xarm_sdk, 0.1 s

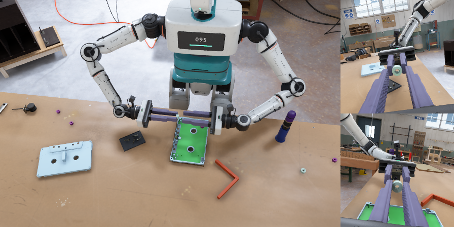R 386 -90 152, 1 100 0, 100 -1 -1, 20. L 385 -40 155, -1 -100 0, -100 1 -1, 34. Base. Camera 1151 72 1210, -59 -14 -80, -16 99 -5
right.set_servo_cartesian([385.9, -89.7, 152.0, -127.8, -89.6, 37.5])
right.set_gripper_position(136)
left.set_servo_cartesian([385.3, -40.2, 155.1, -107.6, -89.2, -162.7])
left.set_gripper_position(226)
base.move(0.0, 0.0, 0.0)

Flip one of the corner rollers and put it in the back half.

right.set_servo_cartesian([385.8, -89.6, 151.7, -123.9, -89.6, 33.6])
right.set_gripper_position(0)
left.set_servo_cartesian([385.7, -49.0, 155.6, 7.8, -89.9, 82.3])
left.set_gripper_position(190)
